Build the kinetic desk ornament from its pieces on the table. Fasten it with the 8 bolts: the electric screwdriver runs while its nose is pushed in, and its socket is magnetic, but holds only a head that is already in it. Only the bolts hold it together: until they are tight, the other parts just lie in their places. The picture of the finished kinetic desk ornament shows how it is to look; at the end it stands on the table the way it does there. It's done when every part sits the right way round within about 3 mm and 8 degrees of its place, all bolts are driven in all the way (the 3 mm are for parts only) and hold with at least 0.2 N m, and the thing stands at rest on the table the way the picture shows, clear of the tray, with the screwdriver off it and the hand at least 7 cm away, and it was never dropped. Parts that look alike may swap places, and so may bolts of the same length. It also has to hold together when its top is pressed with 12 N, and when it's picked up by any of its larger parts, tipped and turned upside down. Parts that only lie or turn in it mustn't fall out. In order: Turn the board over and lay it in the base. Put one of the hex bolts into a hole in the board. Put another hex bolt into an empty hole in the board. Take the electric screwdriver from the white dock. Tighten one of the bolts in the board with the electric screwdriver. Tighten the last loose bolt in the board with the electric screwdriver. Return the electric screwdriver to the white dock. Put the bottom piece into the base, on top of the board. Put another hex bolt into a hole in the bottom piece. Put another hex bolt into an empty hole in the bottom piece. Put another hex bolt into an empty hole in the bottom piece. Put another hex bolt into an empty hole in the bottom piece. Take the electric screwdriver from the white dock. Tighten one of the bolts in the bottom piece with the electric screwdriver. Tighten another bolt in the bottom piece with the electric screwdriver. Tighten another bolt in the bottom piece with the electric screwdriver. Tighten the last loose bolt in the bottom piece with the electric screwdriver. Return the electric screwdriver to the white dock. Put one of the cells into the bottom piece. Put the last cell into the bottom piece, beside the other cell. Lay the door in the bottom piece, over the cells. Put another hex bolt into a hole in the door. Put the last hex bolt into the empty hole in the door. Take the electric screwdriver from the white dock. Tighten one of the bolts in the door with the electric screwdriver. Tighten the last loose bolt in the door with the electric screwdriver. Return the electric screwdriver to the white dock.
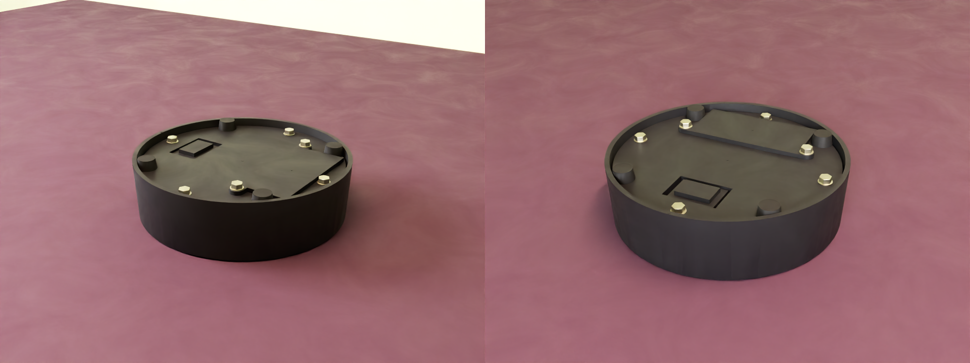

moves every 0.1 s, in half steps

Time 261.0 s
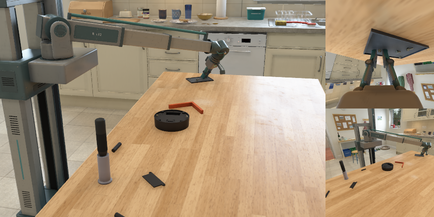C520 R559656823461582542427500432014e560605787

R505500495539500536500
R507500495539500536500
R505500495536500532500
R505502495532500531500
R504504497529500527500
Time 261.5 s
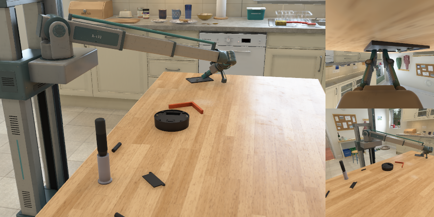C520 R560656822445559559427500432014e570617777

R504504497522500520500
hold
R502502498507500507500
hold
hold
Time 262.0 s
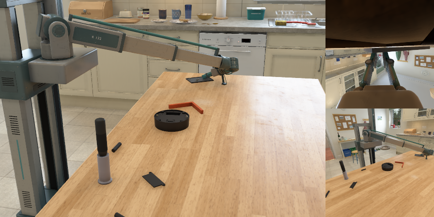C520 R561657822440547565427500432014e573623774

hold
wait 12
R498500500500500500493
R498500500500500500493
R500500500500500500493
R500500502500500500491
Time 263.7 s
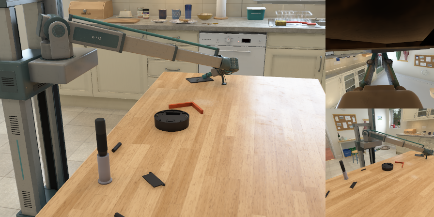C520 R561657821440547565427500432009e573623774

R502496500
hold
R500500500
R498498500
R498494500
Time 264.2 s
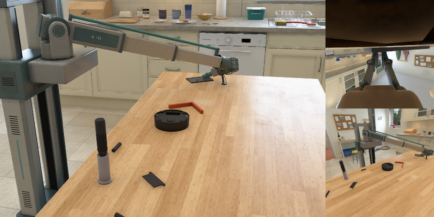C520 R561656821440547565427500432008e573623774

R498482500
R500474500
R500476500
hold
hold
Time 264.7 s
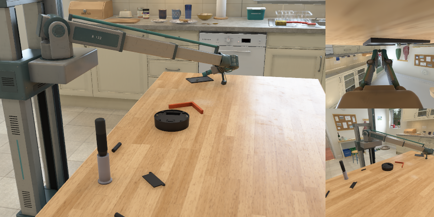C520 R561653821440547565427500432008e573620774

hold
hold
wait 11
R500486498498500500500
R499464494
R493438473494500499500
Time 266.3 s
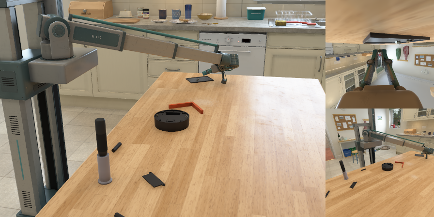C520 R561650821440547564427499432008e573618774

R484420444487502498500
R473420409479504498500
R462432381473506497500
R457450364469508496500
R453466354467508496500
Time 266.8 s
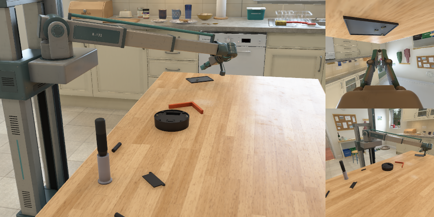C520 R555637803443557559424491435008e566601762

R451478352467510496500
R450486351466510494500
R450494351466510494500
R452500350466510494500
R455502352466512494500
